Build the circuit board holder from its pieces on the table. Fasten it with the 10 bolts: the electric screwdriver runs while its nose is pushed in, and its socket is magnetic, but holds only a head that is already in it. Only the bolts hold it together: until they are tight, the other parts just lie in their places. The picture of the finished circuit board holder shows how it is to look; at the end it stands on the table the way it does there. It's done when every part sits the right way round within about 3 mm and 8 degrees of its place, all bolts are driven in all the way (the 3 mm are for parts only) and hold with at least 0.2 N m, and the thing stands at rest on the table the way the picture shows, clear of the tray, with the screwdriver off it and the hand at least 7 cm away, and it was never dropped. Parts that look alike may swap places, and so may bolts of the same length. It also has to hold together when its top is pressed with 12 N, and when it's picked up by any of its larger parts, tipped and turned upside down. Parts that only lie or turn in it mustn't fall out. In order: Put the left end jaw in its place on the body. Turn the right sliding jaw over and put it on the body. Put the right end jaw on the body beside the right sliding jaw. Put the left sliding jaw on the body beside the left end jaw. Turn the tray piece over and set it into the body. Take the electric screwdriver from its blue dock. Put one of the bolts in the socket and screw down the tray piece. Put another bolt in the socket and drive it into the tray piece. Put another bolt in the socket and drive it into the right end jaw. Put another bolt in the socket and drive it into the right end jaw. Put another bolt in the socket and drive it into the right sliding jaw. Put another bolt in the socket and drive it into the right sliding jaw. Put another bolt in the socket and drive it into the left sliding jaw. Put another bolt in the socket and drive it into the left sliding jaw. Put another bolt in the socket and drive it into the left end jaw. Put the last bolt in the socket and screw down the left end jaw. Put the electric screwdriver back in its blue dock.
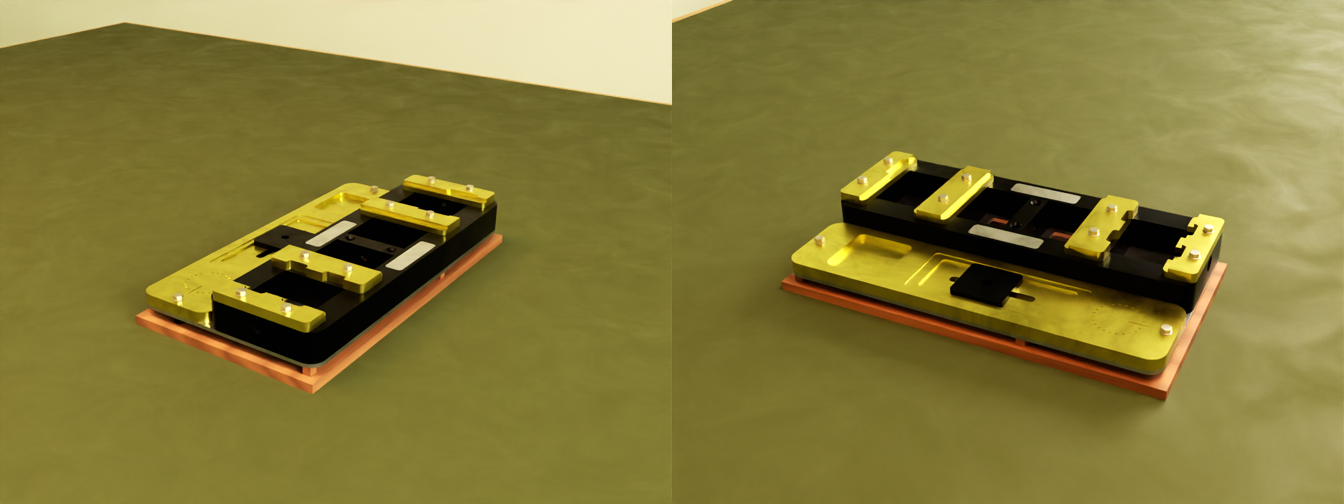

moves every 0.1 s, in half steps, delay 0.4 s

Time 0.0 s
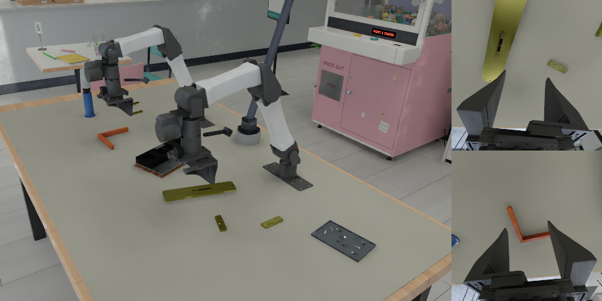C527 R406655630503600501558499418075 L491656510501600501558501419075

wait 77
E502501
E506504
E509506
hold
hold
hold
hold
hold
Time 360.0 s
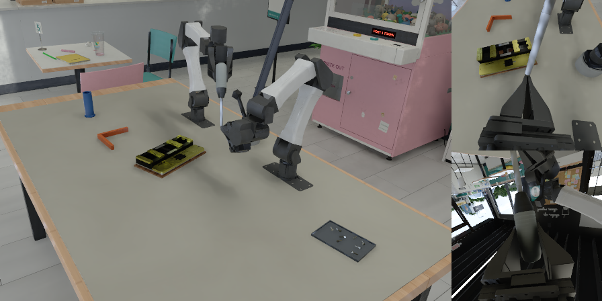C527 R500603584509505401600499509037 L501638566440548564578519559002

hold
hold
L499484502
hold
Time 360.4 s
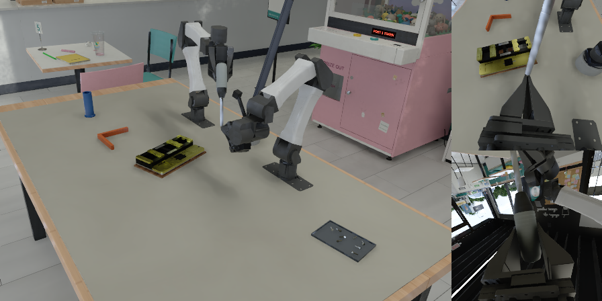C527 R500603584509504401600498509037 L501638565440548564578519559002

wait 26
R505452496483500493500 L498476503505502506500
R505476496491500496500 L498464506510502510500
R505500496498498499500 L499452509514502515500
R506524495508498503500 L498440513519504518500
R507548497515498506500 L497426515521504522500
R502570501523500509500 L496414517525504527500
R500596503534498512500 L494404518528504532500
R499622504541498515500 L495394521533504536500
R503630507543498516500 L495390521535504537500
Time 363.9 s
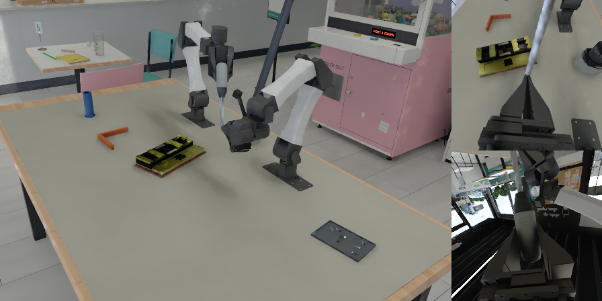C527 R500603584510505401600499509037 L502638566441548565579518558002

R501630508543498516500
R500614507538498512500 L494402518531504536500
R502594504532498510500 L494414518527504531500
R506572502524498507500 L494426518523504526500
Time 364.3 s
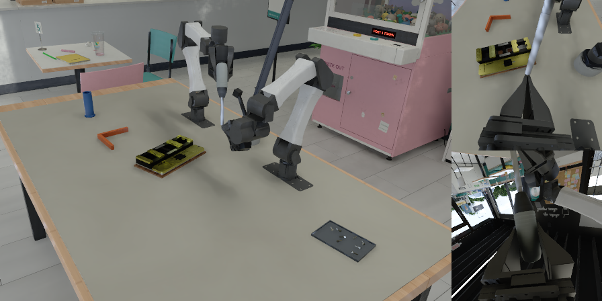C527 R500604584509505401600499509037 L502637567441547566579518558002

R507552500515498503500 L496438517521504522490
R506526499507498500500 L497448515516504519500
R504500498500498497500 L500460514514504515500
R503476500492498494500 L501470513510504510506
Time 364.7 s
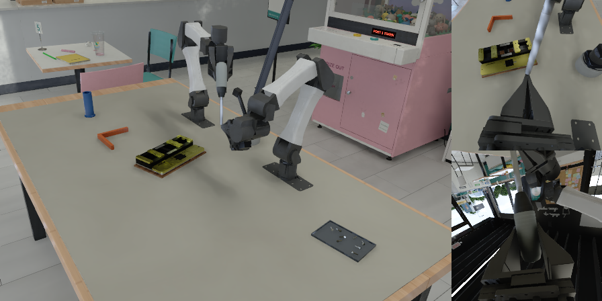C527 R500603584508504400600499508037 L501636566440548564578519559001

R503452502484496491500 L503480510508504506500
R505442503480496491500 L503486510507504505500
hold
hold
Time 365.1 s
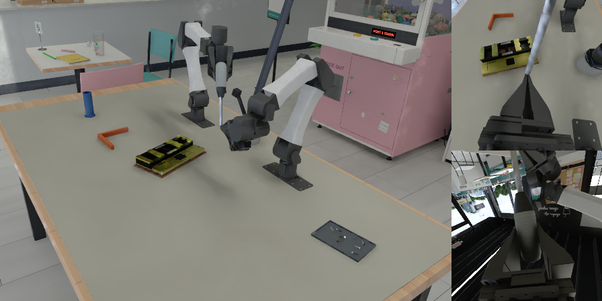C527 R499603584508504400600499508037 L501637565439549562578520560001

R500440503
hold
hold
hold
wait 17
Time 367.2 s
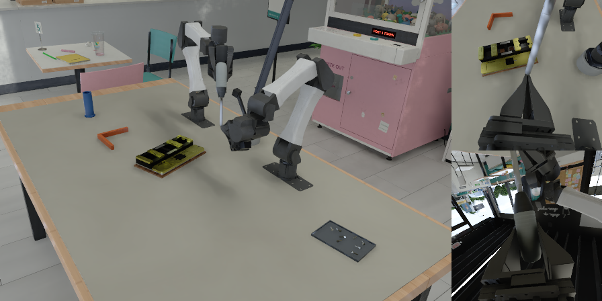C527 R499602584508504400600499508037 L501638565440550562578520559002

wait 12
R500432503475498490500 L501490506503502502500
R498422503474500489500 L500496503502500501515
R498418503472500488500 L500498503500500500511
hold
hold
hold
hold
hold
hold
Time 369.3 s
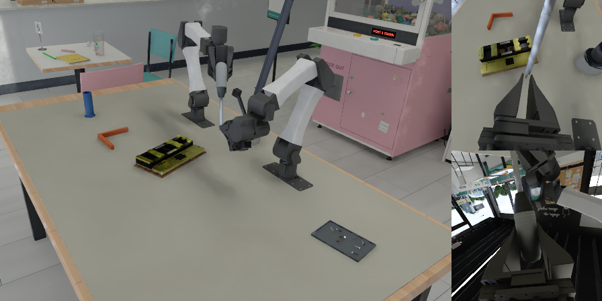C527 R499602584508504400600499508037 L501638565440550562578520560013

hold
hold
hold
hold
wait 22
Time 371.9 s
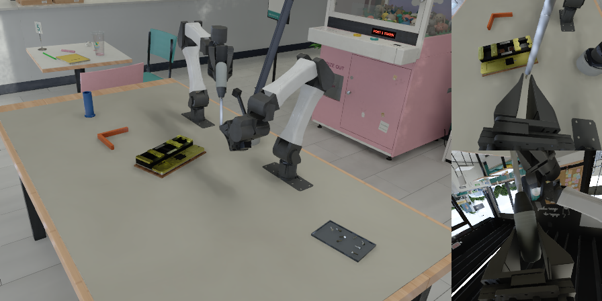C527 R499602584508504400600499508037 L501638565440550562578520560013

hold
L506496492
L512494476500498500500
L521498453498496499500
L527502434496494499500
R493420493474502491500 L527508416491494496500
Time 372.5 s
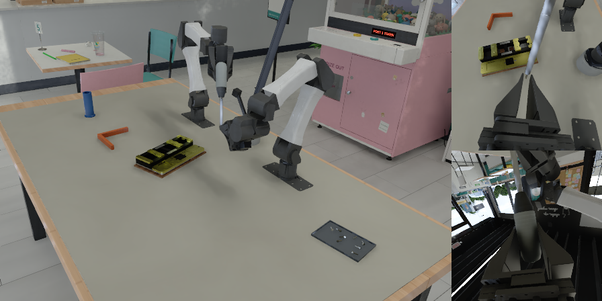C527 R499602584508504400600499508037 L501638565440550562578520560013

R483420478477504494500 L522510403487492494500
R467426457485508497500 L514514390483488490500
R449432437491510499500 L513518382478486487500
R434440424494512498500 L514520380477486484500
